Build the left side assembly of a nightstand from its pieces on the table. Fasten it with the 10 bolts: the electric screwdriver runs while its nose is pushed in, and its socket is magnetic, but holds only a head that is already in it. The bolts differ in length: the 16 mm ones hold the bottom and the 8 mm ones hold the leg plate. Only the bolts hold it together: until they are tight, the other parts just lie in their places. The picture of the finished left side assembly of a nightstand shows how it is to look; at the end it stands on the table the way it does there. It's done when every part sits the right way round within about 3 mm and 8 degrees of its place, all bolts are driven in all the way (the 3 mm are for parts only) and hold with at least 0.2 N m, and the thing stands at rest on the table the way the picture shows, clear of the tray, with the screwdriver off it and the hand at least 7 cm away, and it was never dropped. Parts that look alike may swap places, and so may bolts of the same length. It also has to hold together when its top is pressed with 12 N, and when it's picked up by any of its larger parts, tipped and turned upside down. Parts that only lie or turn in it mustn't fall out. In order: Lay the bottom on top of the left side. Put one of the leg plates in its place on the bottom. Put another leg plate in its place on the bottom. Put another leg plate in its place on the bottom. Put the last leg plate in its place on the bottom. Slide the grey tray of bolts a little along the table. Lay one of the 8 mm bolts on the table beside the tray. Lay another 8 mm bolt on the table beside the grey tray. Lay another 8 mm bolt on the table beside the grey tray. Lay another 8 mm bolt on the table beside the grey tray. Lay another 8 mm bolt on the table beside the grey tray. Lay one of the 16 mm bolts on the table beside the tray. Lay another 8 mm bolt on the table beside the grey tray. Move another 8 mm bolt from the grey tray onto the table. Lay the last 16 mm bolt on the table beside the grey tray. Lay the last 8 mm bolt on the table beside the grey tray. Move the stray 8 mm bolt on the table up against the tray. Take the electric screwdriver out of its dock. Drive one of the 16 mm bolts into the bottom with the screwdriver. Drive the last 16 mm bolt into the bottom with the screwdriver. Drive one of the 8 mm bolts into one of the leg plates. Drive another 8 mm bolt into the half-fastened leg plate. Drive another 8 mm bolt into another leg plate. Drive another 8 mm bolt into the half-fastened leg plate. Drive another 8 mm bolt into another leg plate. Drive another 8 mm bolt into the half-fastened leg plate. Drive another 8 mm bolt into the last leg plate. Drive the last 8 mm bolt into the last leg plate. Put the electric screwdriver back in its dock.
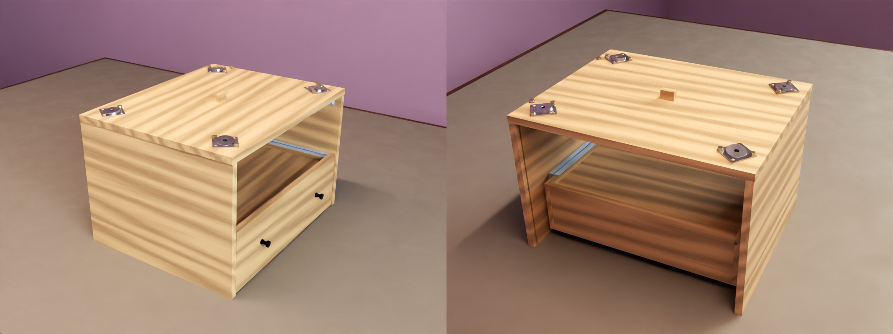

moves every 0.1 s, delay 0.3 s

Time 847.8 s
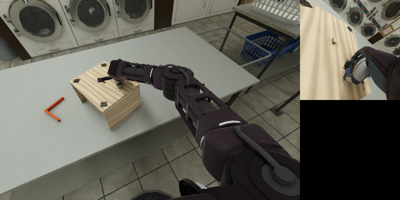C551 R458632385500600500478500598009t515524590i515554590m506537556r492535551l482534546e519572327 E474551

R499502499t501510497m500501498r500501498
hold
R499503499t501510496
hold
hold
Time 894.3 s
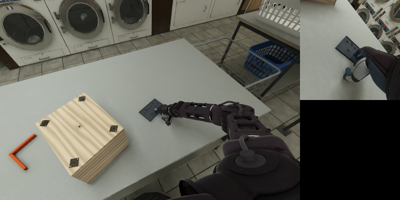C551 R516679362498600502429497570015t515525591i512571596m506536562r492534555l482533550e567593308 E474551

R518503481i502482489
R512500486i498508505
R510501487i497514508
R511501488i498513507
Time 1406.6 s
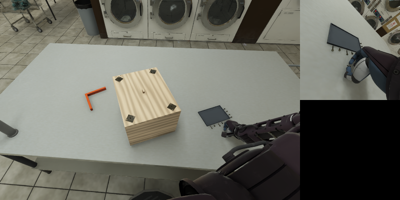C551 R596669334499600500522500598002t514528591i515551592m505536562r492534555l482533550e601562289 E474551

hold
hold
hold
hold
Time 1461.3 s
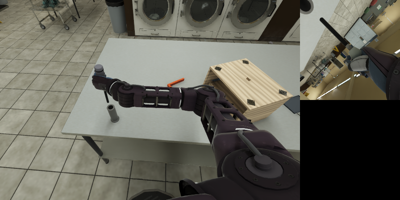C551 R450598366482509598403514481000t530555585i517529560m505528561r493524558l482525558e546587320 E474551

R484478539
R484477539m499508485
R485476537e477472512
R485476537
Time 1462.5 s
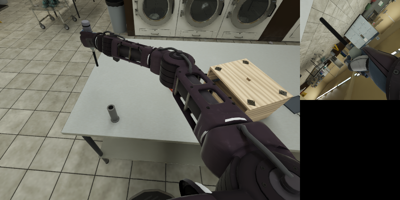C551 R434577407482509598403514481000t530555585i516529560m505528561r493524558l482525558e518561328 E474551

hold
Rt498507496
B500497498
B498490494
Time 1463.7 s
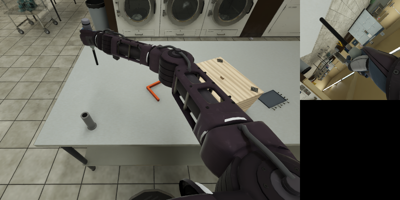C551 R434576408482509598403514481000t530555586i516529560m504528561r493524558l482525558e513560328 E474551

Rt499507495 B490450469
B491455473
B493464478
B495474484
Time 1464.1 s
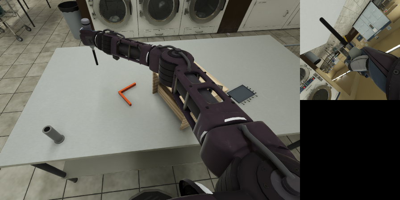C551 R434576407482509598403514481000t530555586i516529560m504528561r493524558l482525558e512560327 E474551

B497485491
B499493496
B501492495
B502483490
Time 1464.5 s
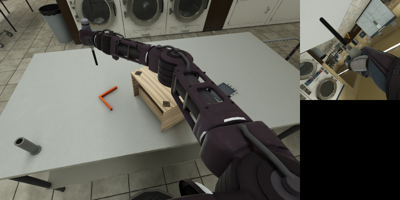C551 R433576407482509598403514481000t530555585i516529560m504528561r493524558l482525558e513560328 E474551

B503471483
B503461477
B504453473
B504448470
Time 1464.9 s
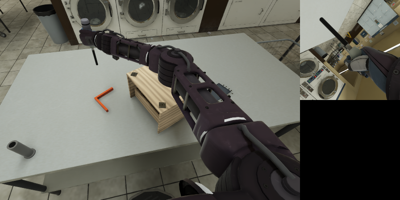C551 R434576408482509598403515481000t530555585i516529560m504528561r493524558l482525558e516560329 E474551

Rt498506496r499510483 B504444468
B504443467
B504444467
B504446468
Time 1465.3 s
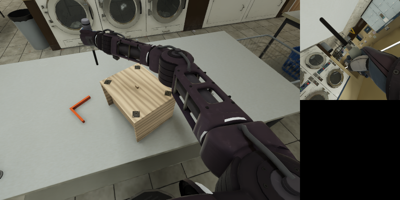C551 R434576408482509598403514481000t530555585i516529560m504528561r493524558l482525558e513560327 E474551

B503451471
B503458475
B503466480
B502476486
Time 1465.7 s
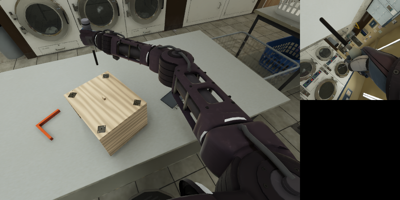C551 R434576407482509598403514481000t530555585i516529560m504528561r493524558l482525558e512560327 E474551

B501487493
hold
hold
Rt498506497
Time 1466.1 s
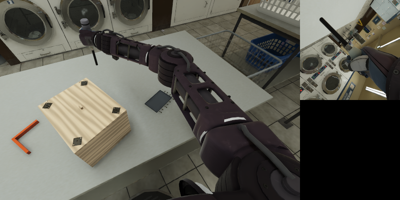C552 R433576407482509598403514481000t530555585i516529560m504528561r493524558l482525558e514560327 E474551

Rm500508485
hold
hold
hold
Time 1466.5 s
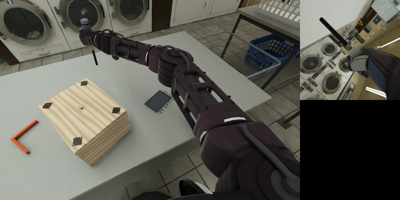C551 R434576408482509598403514481000t530555586i516529560m505528561r493524558l482525558e517560329 E474551

hold
hold
hold
hold
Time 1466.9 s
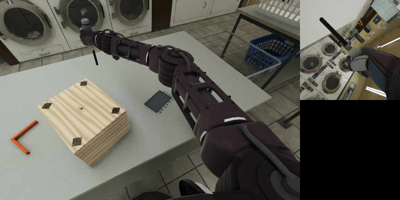C551 R434576408482509598403514481000t530555586i516529560m505528561r493524558l482525558e516560328 E474551

Rt498507495
hold
hold
hold
Rm499508485
hold
hold
hold
hold
hold
hold
hold
Rt498506496
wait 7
Rr498510483
hold
hold
Rl500508479
hold
hold
Rr499510483
hold
hold
hold
Rl499507479
hold
hold
hold
hold
Rr499510483
hold
hold
hold
hold
Re499494501
Re499490501
Re499488501
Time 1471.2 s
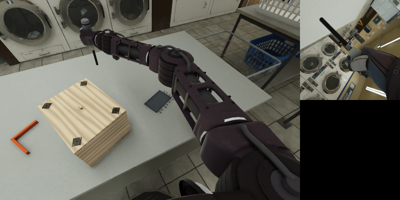C551 R434576408482509598403514481000t530555585i516529560m505528561r493524558l482525558e516560328 E474551

Re498488501
Re498489501
Re497489500
hold
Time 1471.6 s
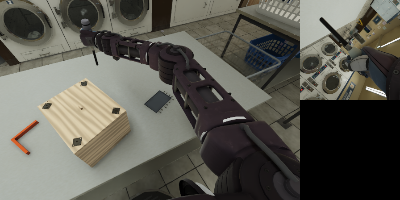C551 R434577408482509598403514481000t530555585i516529560m505528561r493524558l482525558e516557329 E474551

Rl500508479
Rl499509480
hold
hold
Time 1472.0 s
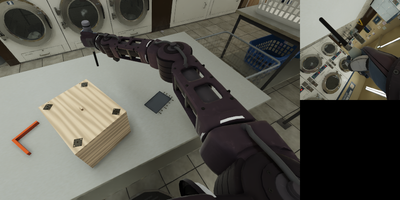C551 R434578407482509598403514481000t530555585i516529560m504528561r493525558l482524557e516555329 E474551

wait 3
R506503499495503502500
R520512500487509508500
R532520500480514512500r500510482
R538525501477516513500
R538526501476516513500
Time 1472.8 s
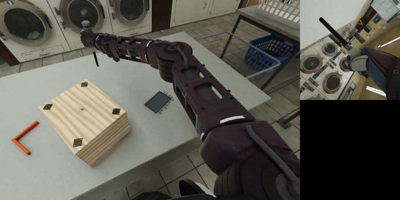C551 R435579408483511598402512482000t530555585i516529560m504528561r493525558l482524557e516555329 E474551

R537524501476516513500
R537522499477516513500m500508484
R538522495477517513500
R538523491478519512500r499509483
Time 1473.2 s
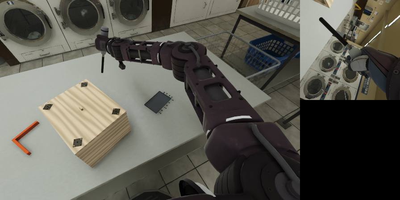C551 R450590408499539592400491503000t530555585i516529560m504528561r493525558l482524557e526556331 E474551

R538524488478520511500
R538524485479521510500l500509480
R537524483479521510500t499507496e524503497
R537524481479521510500
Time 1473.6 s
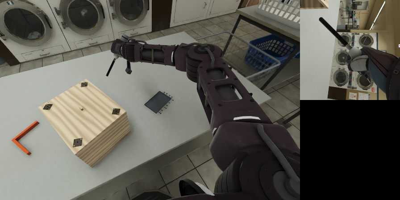C551 R466601407510568573408479532000t530555585i516529560m505528561r493525558l482524556e537558331 E474551

R537523481479520509500r498509483
R538523479479521509500
R536523476481522507500
R534524473482522506500m499508485
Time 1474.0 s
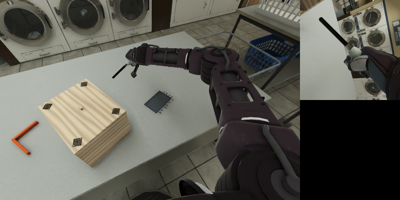C551 R482611399516588545426480564000t530555586i516529560m505528561r493524558l483523556e547559329 E474551

R532523471482522505500l499510481e519503493
R531523471482522504500
R530523470482522504500t498507496
R530523469483522504500r499510483
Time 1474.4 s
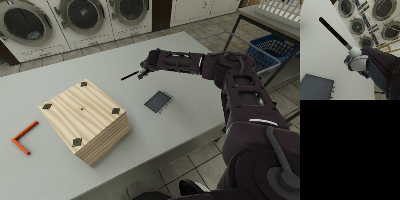C551 R497622389514598513452495587000t530555586i516529560m505528560r492524558l483523556e557562326 E474551

R530523468483523504500
R529523467483523504500t498507495
R527524465483522502500m500508485l499510482e515503490
R526524463483522500500
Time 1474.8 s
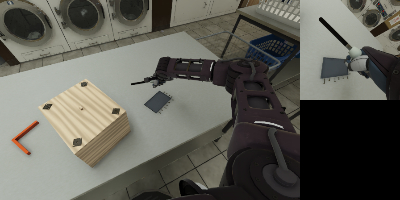C551 R510633376507599485482516597000t530555586i516529560m504528560r492524558l483523556e565564323 E474551

R523523461483522499500i502509484
R522524459483522499500
R521523459484523498500
R521523459484522498500r499510483
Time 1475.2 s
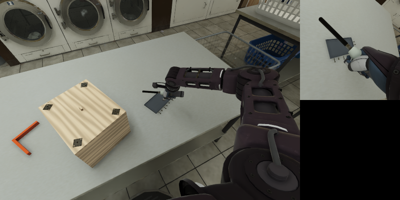C551 R521644361494592461512540591000t530555586i516529560m504528560r492524557l483523556e572567318 E474551

R521523460483522499500
R518522466485520499500
R512520476489515499500e503505496
R505516487494509499500l499510483
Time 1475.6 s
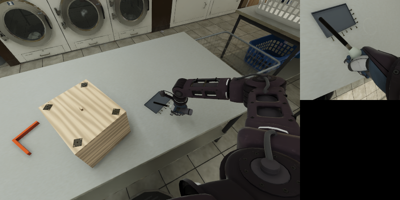C551 R530654344479581444540559570000t530555586i517530560m505528560r493524557l483523556e577570314 E474551

R498512497
R495509502
Ri501509484
hold
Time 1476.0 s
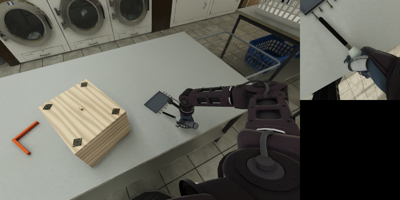C551 R535662333466571438554569548000t530555586i517530560m505528560r493524557l483523556e578573312 E474551

Rt498506496
hold
hold
hold
hold
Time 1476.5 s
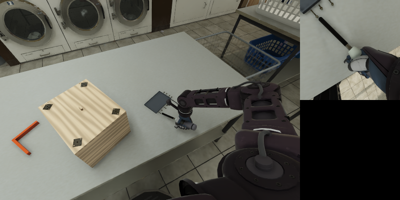C551 R534665334466570438555569548000t530555586i516530560m505528560r493524557l483523556e576575313 E474551

hold
Rr500510484l499510484
hold
hold
Rr499510484
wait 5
Ri502509484
hold
hold
Rr498510484
hold
hold
Rm500508486
R500501500503499498500
R500502500505498495500
R500503500506497494500
R500503501507497494500
R500503500506497495500
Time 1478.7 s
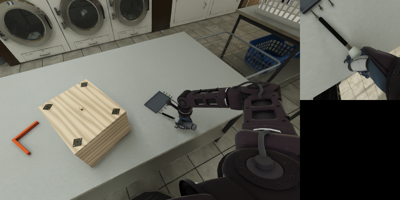C551 R534665334467572438555567549000t530555586i517530561m505528560r492524557l482523556e576575313 E474551

R500503500505498495500t498505497r499510485
R500502500
R500502499
R500502499
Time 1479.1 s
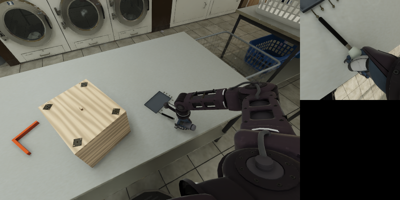C551 R535667334476579444558558557000t530555586i517530561m505528560r492524557l482523556e575575313 E474551

R500502499
R499498499t498506496
Ri501509484l499510484
hold
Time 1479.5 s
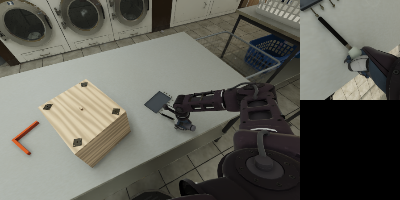C551 R535669335478581445559556559000t530555586i517529560m505528560r492524558l482523556e574576314 E474551

R500499500
hold
hold
hold
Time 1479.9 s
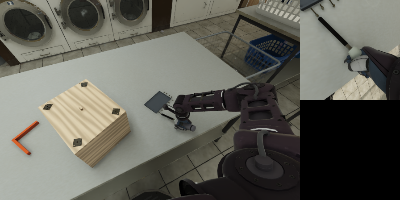C551 R535668335478581445559556559000t530555586i516530561m505528560r492524558l482524556e574576313 E474551

Rr500510484
Ri501509483
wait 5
R499498499
R497498499499501500500i502509483r499510484
R496498500498502501500
R496499501499501501500
R497500501
R498500501
R498500501
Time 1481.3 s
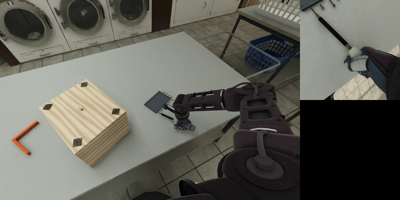C551 R534668335477580444559557557000t530555586i517529560m505528560r493524557l482524556e574576314 E474551

R497499501r498510484
R497499501
R498499501
R499499501
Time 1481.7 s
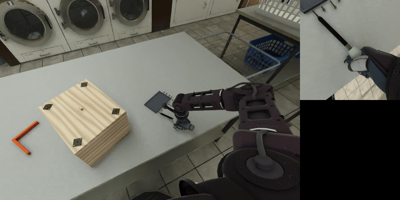C551 R534668335476580444559557557000t530555586i517529560m505528560r493524557l482524556e573577314 E474551

hold
Rt499506496
hold
hold
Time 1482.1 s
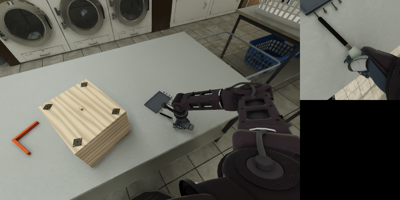C551 R533668336476580444559557557000t530555586i517529560m505528560r492524557l482524556e573577314 E474551

Rr499510485
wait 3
R498499500498501501500r500510484
R497498499495503504500
R495498499493504506500
R495497499492504507500
R495496499492504508500
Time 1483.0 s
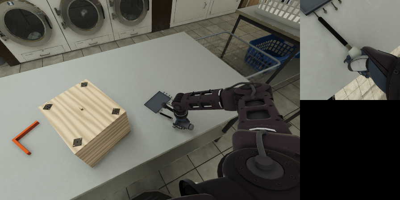C551 R533668336476579444559558556000t530555585i517529560m505528560r493524558l482524556e573577315 E474551

R495496500491504508500t498507496i501509483
R495496500491504507500
R495497499492504507500r499510484
R496498499494504506500
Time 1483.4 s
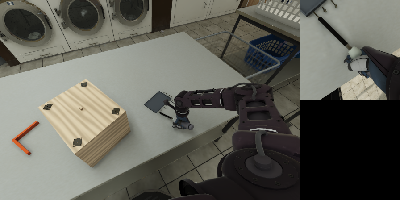C551 R531667335464570438555569546000t530555585i517529560m505528560r493524557l482524556e573577314 E474551

R497498500496502503500t498506496
R498498500
R498498500
R498498500r498510484
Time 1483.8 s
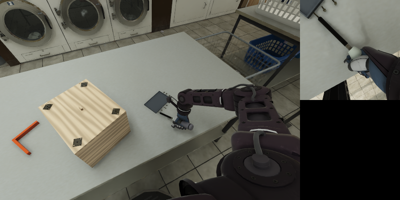C551 R530666335454558433550579535000t530555586i516529560m505528560r493524557l482524556e573579314 E474551

R498497500
R498497500
R498497500
R499498499
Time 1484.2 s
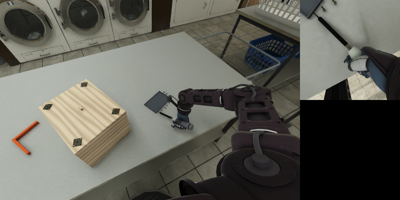C551 R529665335453557433550580533000t530555585i516529560m505528560r493524557l482524556e573579314 E474551

R500499497t498506497
R502499496
R505499495
R505500495t498506496
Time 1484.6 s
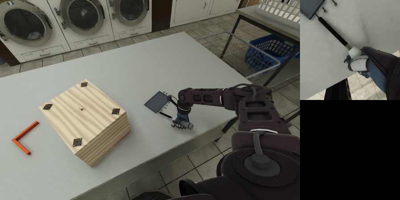C551 R529664335453557433550580533000t530555585i516530560m505528560r492524557l482524556e573578314 E474551

Rr499510484
hold
hold
hold
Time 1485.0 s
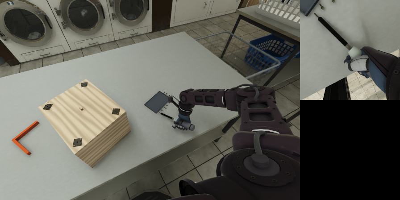C551 R531664333453557432550580533000t530555586i516530560m505528560r492524557l482524556e574578313 E474551

Rl498509484
hold
Ri502509483
hold
Rm500509487
hold
Rr500510484l499510484
hold
Rl499510483
Rl499510483
Rm500508486r499510484
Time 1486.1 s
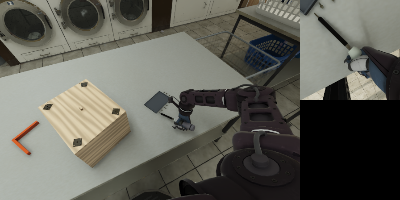C551 R531664333453557432550580533000t530555586i517530560m505528560r493524557l482524556e574578313 E474551

hold
hold
hold
Rt498505496
Rr498510484l500510483
hold
hold
hold
Rl499509483
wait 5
Rr499510484
hold
Rt498505498
hold
hold
Rm499508486
hold
hold
Rt498506496i501509483
hold
hold
hold
Rm500508485
hold
hold
hold
hold
Rr500510484
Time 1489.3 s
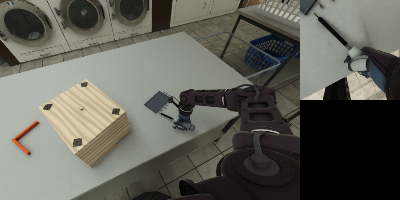C551 R531664333453557432550580533000t530555586i516529560m504528560r493524557l482523556e574578313 E474551

Rm501508486
Ri502509483
hold
Rt499506496
Rr499510485
Rm500508486l499510484
hold
Rr498510485
hold
Rm499508486
hold
Rl499510485
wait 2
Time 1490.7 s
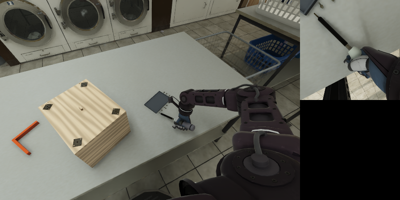C551 R531664333453557432550580533000t531555586i517529560m504528560r492524557l482523555e574578313 E474551

hold
hold
hold
hold
Rr499510485
hold
Rm500508486
Rt498506496
Ri501509483
hold
Rl500510485
hold
Rt497505497
hold
hold
Rl499510485
Rt498505497
Rm501509487
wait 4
Rm500508486
Rt499505497
R501496498
R504491496i502509483
R506486494m499508486
